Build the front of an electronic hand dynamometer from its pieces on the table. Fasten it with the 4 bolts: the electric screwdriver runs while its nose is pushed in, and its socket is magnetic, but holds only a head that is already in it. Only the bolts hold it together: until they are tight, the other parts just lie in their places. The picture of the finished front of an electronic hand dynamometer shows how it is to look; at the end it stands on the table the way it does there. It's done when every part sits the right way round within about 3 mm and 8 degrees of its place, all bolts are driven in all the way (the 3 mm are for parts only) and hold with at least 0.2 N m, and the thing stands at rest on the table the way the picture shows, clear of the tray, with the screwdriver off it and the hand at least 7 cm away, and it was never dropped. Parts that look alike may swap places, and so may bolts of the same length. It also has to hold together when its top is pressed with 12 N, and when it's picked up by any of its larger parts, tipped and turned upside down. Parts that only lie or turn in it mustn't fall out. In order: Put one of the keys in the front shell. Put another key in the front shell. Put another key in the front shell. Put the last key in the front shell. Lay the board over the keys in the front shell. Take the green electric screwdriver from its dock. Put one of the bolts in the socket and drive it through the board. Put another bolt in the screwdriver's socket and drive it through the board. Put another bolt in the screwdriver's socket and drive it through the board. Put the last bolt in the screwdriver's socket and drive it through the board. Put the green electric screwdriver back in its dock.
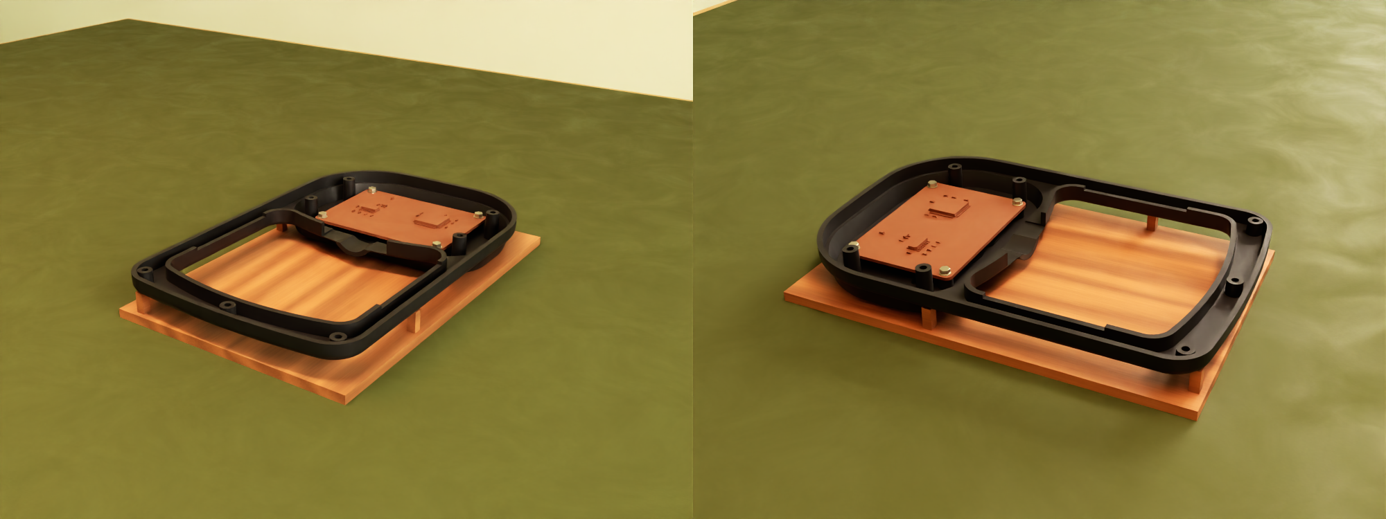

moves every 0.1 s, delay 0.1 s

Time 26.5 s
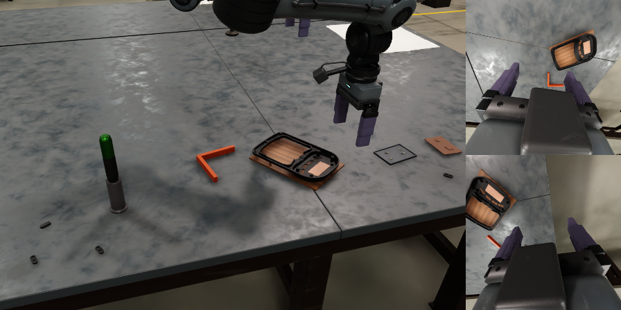C534 R565626451500600500526500403094e503542416 L548605568499600500526500403094e464580584

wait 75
L499501501
L496505506
L492510512
L485517520e481512503
L478523527
L476527530
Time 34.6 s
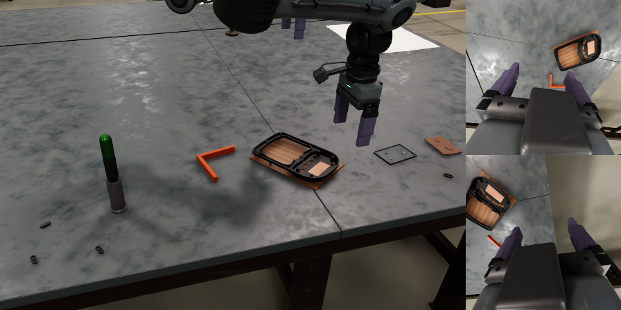C534 R565626451500600500526500403094e503542416 L543611575499600500526500403094e456585586

L477527531
L478526531
L477526530
L477526531
L476527532
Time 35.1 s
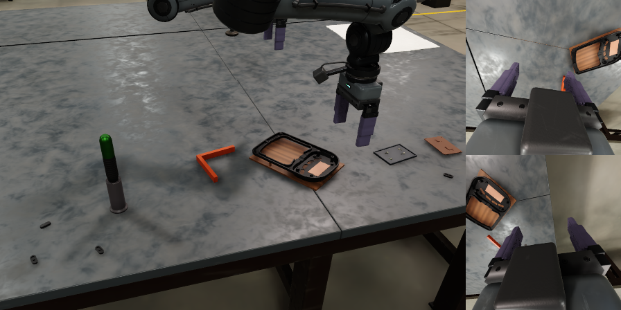C534 R565626451500600500526500403094e503542416 L531626592499600500526500403094e441591591

L476527532
L477528532
L478529531
L478529530
L478528529
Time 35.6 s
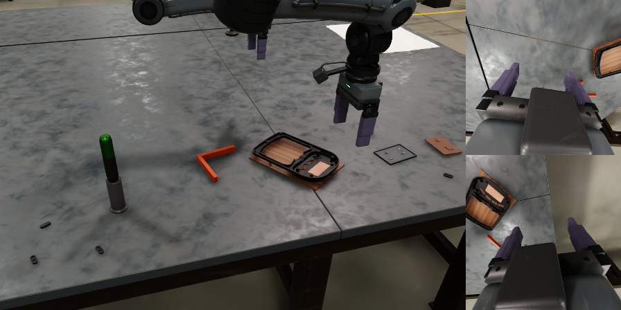C534 R565626451500600500526500403094e503542416 L518641610499600500526500403094e429594593

L479526528
L484519523
L489512516
L495506507
L499502502
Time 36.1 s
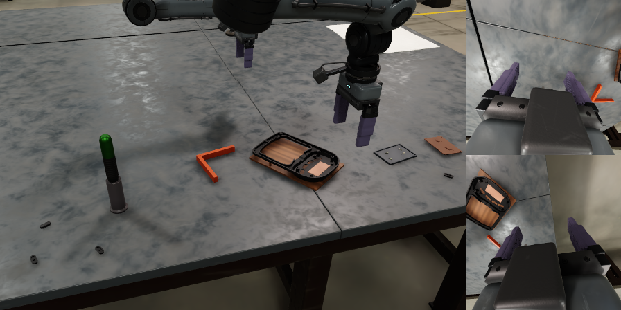C534 R565626451500600500526500403094e503542416 L510652622499600500526500403094e424594593

hold
hold
hold
R500501500 L500501500
R500506500 L500506500e501506500
R500514500e500514500 L500513500e501514499
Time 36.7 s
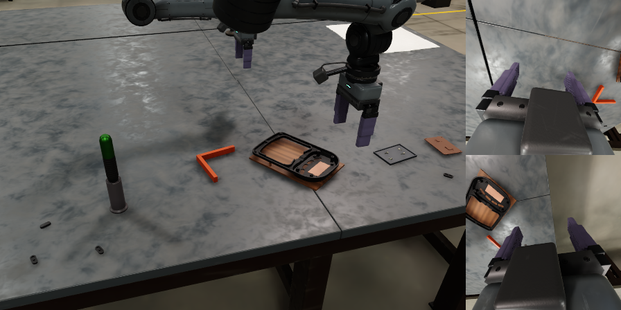C534 R565627451500600500526500403094e503543416 L510653622499600500526500403094e424595593

R499520500e500521500 L500519500e500521499
R500524500e500525500 L500524500e500525500
R500528500e500529500 L500529500e500530500
R500531500e501531499 L500531500e500534500
R500532500e501533498 L500531500e500538499
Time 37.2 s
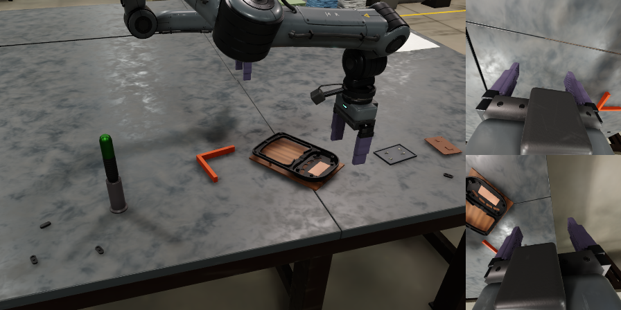C534 R564642451500600500526500403094e503557417 L510668622499600500526500403094e424607594

R500530500e502532497 L500530500e500540499
R501526500e503529495 L500527500e500541499
R501522500e504525494 L500522500e500539499
R500516500e504519494 L500515500e500535499
R500508500e504512494 L500508499e501526499
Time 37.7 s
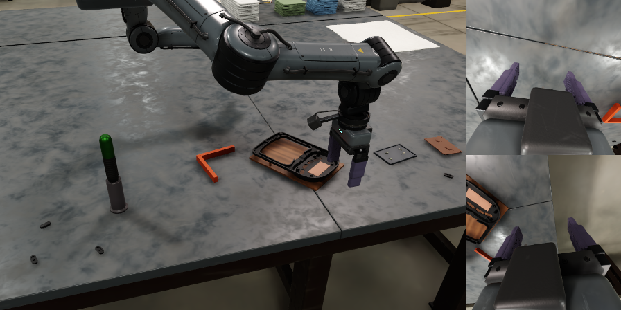C534 R565655451500600500526500403094e503571417 L510681622499600500526500403094e424619594

hold
hold
hold
hold
hold
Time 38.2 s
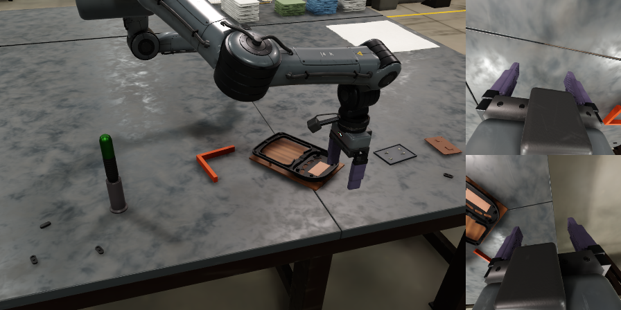C534 R565655451500600500526500403094e503572417 L510681622499600500526500403094e424623593

hold
B500501495
B500502487
B501504477
L500500500 B501505468
B501507460
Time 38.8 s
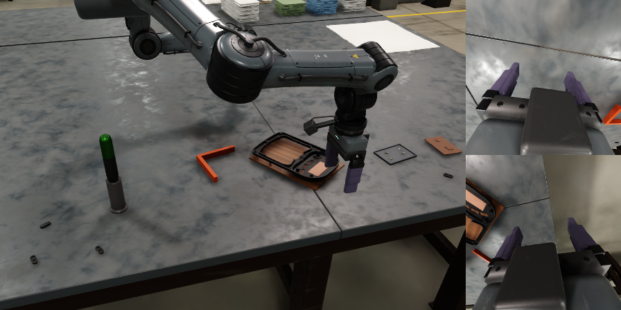C534 R560656445500600500521500402094e496572413 L514681619499600500521500402094e428623595

B502508452
B502510445
B502511438
B503511432
B503512428
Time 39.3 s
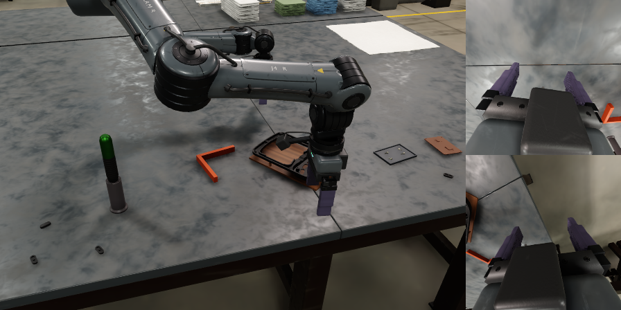C534 R540655424500600500500500400094e468572406 L531681604499600500500500400094e443623598

B503513425
B503513422
B503513420
B503513420
B503513421
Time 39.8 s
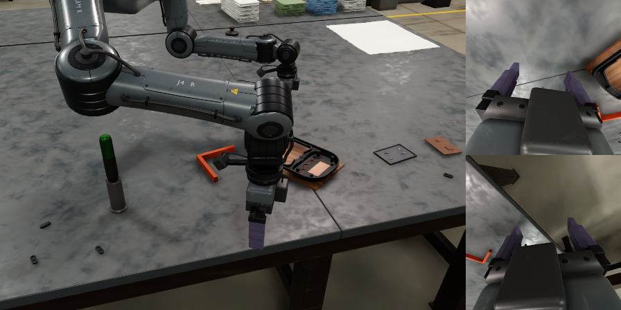C534 R504655402500600500471500404094e430572405 L548681576499600500471500404094e462623596

B503513423
B503513426
B503512430
B502511435
B502510441
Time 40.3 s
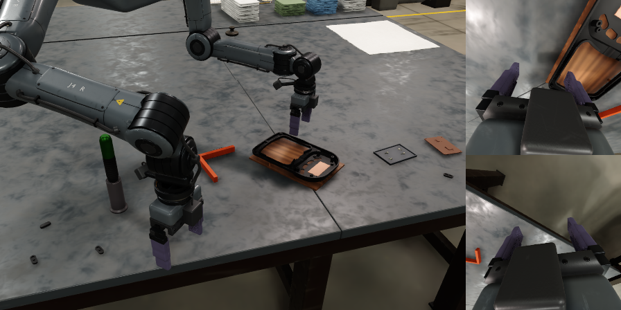C534 R465656391500600500445500417094e396572415 L557681546499600501445500416094e480623590

B502509447
B502507455
B501506464
B501505472
B500503481
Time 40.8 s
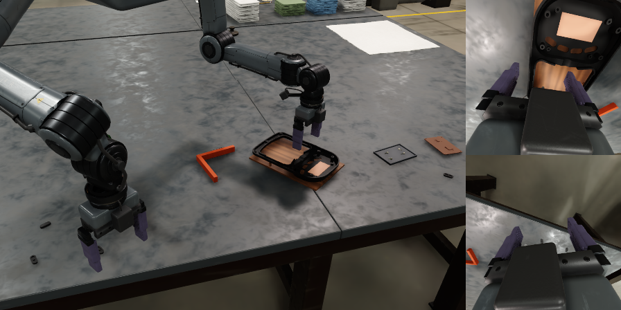C534 R440655390500600500431500427094e378572425 L557681527499600501431500427094e489623584

B500501491
hold
hold
hold
hold
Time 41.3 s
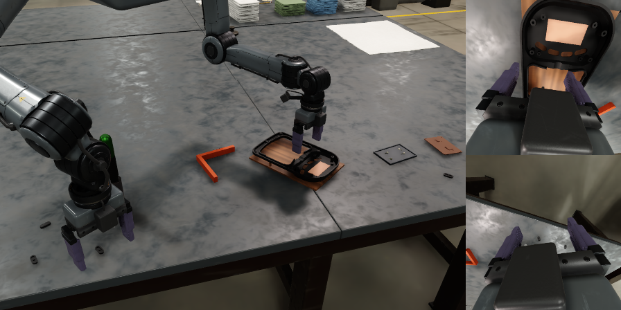C534 R437656391500600500429500429094e376572426 L557681524499600501429500429094e489623583

hold
hold
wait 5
R499502502500500500460
R497506506500501500460e496497500
R494513512500501500460e491494500
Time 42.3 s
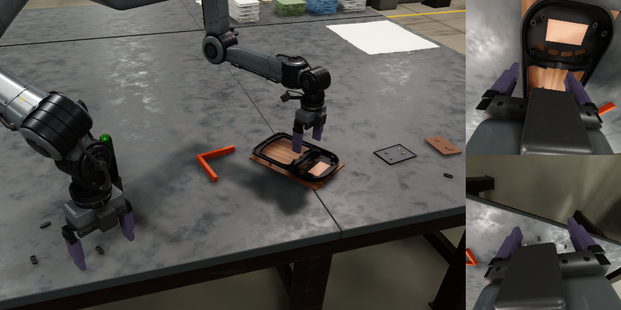C534 R436657392500600500429500430094e375571427 L557681524499600501429500429094e489622583

R490521519500502500500e487495501
R487528525500503500460
R486531528500503500460
R486531529500502500465
R485529530500502499500
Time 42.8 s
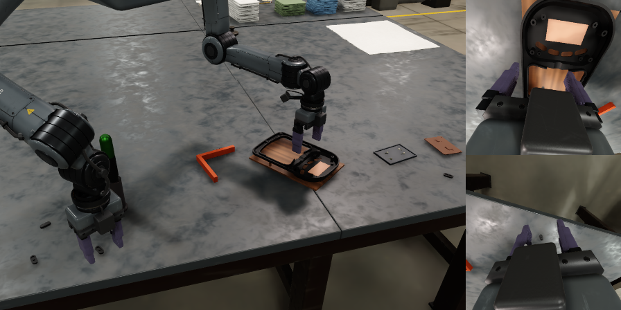C534 R430672405499600500426499433054e368573430 L557681524499600501429500429094e489623583

R484526531500503499500
R483523533500503500500
R485519531500503500500
R488512522
R493506513
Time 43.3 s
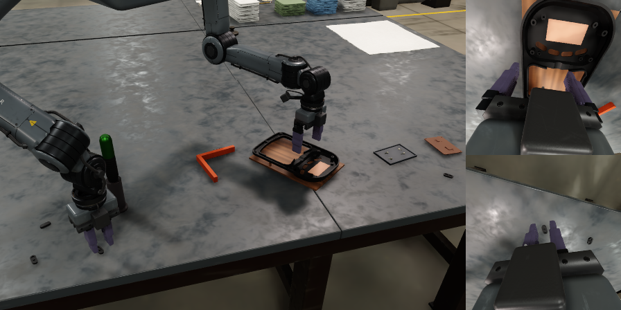C534 R422683422500600500423500437026e360574434 L557681524499600501429500429094e489623583

R497502505
hold
hold
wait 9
R500501500500500500496
R499508501500498500500
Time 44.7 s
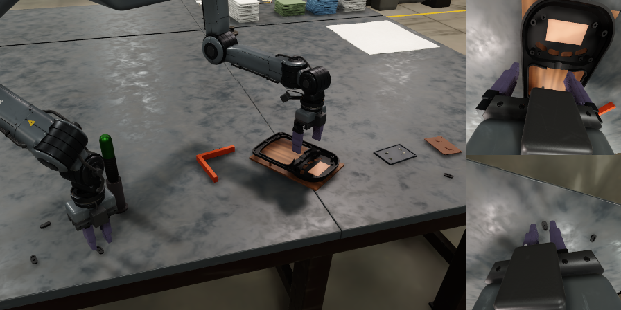C534 R421683423500600500423500437026e359574435 L557681524499600501429500429094e489623583

R499515502500495500500
R499516503501495500506
R500513502500496500500
R500510500
R500508500
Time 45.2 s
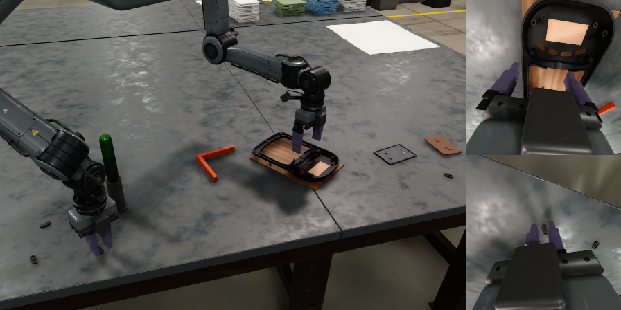C534 R421690424500600500427500431022e361578436 L557681524499600501429500429094e489623583

R500506499
R500504499
R500503500
R500503500
R500503500
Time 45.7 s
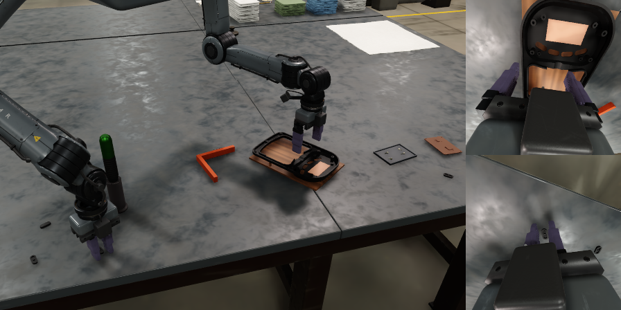C534 R421693424500600500427500431022e362579436 L557681524499600501429500429094e489623583

R500503500
R500503500
R501503500
hold
hold
